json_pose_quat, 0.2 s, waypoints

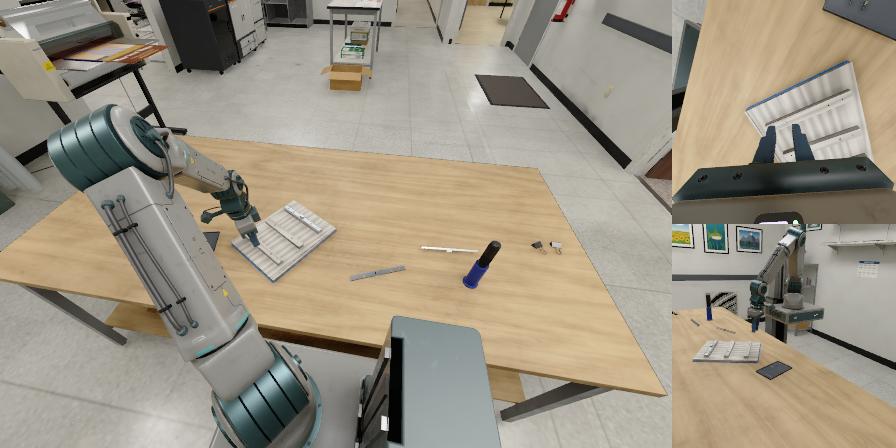R 289 -428 126, -11 -3 -99, 60 -80 -4, 22. Base. Head -80 47. Camera -63 71 786, 12 -67 -73, -98 -17 0
{"arm": {"position": [0.289, -0.428, 0.126], "rotation": [0.002, -0.946, -0.318, 0.057], "gripper": 0.022}, "base": [0.000, 0.000, 0.000], "head": [-1.395, 0.816]}

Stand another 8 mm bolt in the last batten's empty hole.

{"arm": {"position": [0.345, -0.424, 0.116], "rotation": [0.000, -0.959, -0.276, 0.057]}}
